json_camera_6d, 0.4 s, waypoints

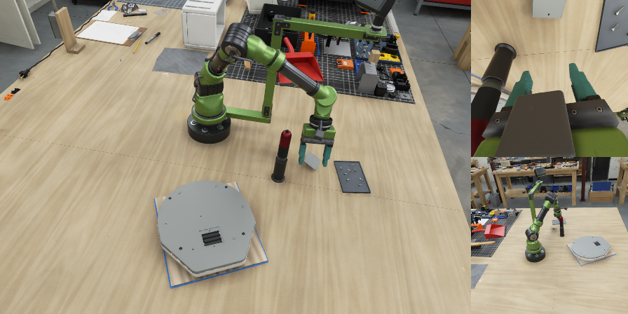R 254 13 1139, -6 88 48, 100 8 -2, 68. Camera 896, 5 -71 -70
{"arm": {"position": [0.254, 0.013, 1.139], "rotation": [0.053, -0.476, 0.878, 0.997, 0.082, -0.016], "gripper": 0.068}}

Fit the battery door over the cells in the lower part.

{"arm": {"position": [0.259, -0.019, 1.176], "rotation": [-0.485, -0.370, 0.793, 0.868, -0.318, 0.382], "gripper": 0.072}}
